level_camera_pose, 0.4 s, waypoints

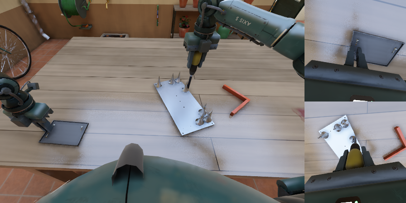R 174 310 477, 0 100 2, 99 0 13, 35. L -393 437 256, 0 100 -1, 100 0 -9, 8. Base. Camera 465, 0 75 66, 100 0 0
R543577369500600502599500513035 L402609314500600499600500491008 B500500500

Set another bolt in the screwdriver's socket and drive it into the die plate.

R543579369500600502599499513001 L402610315500600499600500491009
